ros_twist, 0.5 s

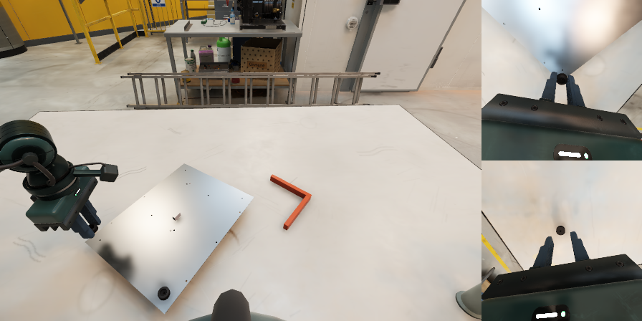R 276 -649 55, 0 0 -100, 100 1 0, 34. L 385 298 99, 0 0 -100, -100 -1 0, 20. Base. Camera 114 -3 501, 76 -3 -65, -3 -100 0

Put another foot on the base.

right_twist: {linear: {x: 0.000, y: 0.000, z: 0.000}, angular: {x: 0.00, y: 0.00, z: 0.00}}
right_gripper: {position: 0.034}
left_twist: {linear: {x: -0.001, y: 0.000, z: -0.028}, angular: {x: 0.00, y: 0.00, z: 0.00}}
left_gripper: {position: 0.009}
cmd_vel: {linear: {x: 0.000, y: 0.000}, angular: {z: 0.000}}
